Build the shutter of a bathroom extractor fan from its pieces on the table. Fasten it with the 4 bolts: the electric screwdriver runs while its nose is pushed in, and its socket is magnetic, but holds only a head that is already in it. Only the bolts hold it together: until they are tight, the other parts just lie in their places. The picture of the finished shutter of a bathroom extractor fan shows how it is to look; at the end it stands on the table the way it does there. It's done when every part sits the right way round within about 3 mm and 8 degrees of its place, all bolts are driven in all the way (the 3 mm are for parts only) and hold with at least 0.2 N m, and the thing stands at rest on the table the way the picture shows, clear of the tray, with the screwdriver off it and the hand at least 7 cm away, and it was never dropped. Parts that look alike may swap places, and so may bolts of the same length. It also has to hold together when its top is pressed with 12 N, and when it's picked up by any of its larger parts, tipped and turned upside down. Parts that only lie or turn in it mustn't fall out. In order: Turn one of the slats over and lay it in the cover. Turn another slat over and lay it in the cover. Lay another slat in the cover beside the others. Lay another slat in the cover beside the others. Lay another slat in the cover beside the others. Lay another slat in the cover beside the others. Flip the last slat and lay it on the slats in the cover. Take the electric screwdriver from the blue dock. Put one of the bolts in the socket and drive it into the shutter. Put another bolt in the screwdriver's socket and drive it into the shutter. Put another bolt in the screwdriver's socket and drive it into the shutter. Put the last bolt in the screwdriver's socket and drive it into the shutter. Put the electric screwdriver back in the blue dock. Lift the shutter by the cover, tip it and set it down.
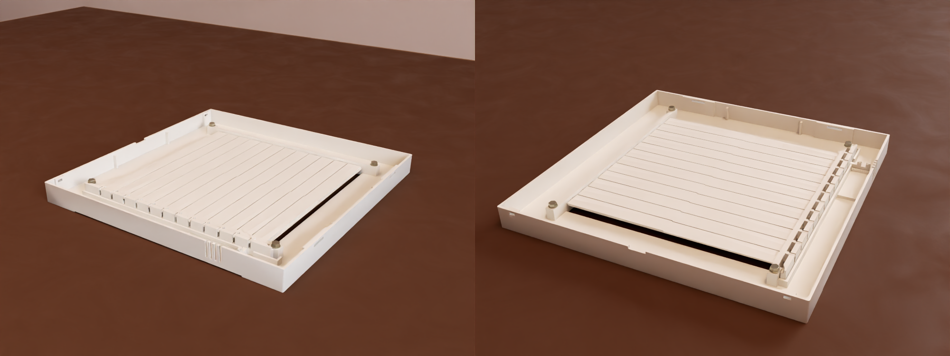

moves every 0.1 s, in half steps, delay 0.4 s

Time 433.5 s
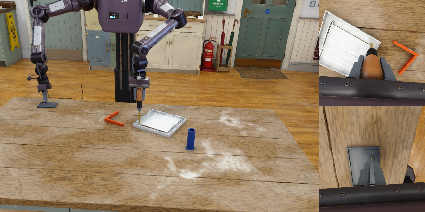C525 R322711711500600501492499600009e317578750 L480675643500600499400500507035e530567682

hold
hold
hold
L503514506
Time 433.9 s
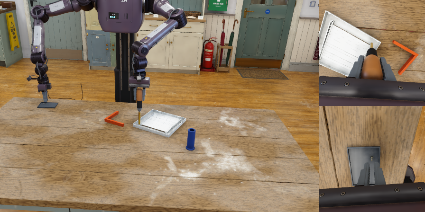C525 R322711711500600501492499600009e317578750 L480675643500600500400500507035e530567682

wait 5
Le517574526
hold
hold
hold
hold
L503508506
L503500506
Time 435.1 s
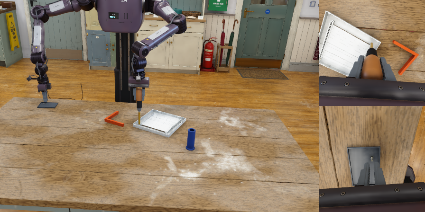C525 R322711711500600501492499600009e317578750 L480675643501600499400501508035e532575685

L501494510499500501500
L498496518493500499500
L496502527486500497500
L493504532482500496500
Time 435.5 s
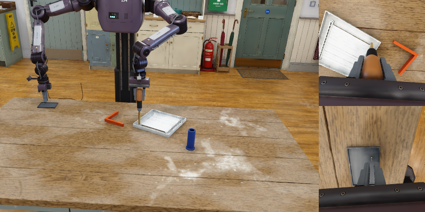C525 R322711711500600501492499600009e317578750 L480675643500600499400500508035e533575685

L493504535480500494500
L491508537479500493500
L491512537477500494500
L494514537477500494500
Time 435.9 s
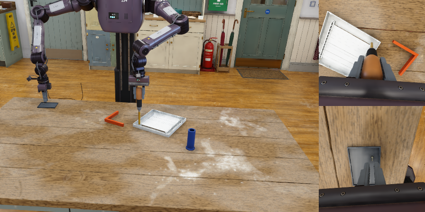C525 R322711710500600501492499600009e317577750 L479674646502600492400503507035e536575687

L494514537477500494500
L494514534480500494500
L497500525489500497500
L497472514503500500500
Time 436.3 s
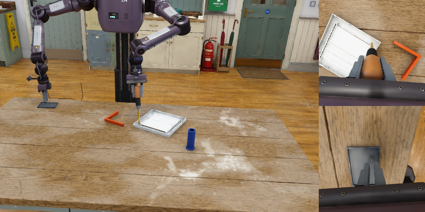C525 R322711711500600501492499600009e317577750 L477675653508596474401510506035e538577689

L487446504511500503500
L462436504513500504500e469468471
L435444505516500504500e437450453
Re500498492 L414456504516500504500e413442448
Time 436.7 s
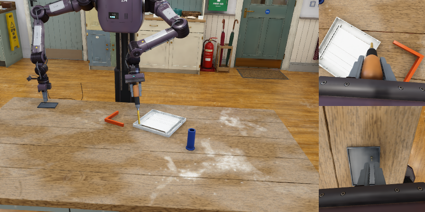C525 R322711711500600501492499600009e317578750 L475676660512590459401515504035e536581689

L404464499516500504500e400438455
L402466501516500504500e398438465
Re503502497 L404466502514500506500e400438478
L407466502514500506500e407448491
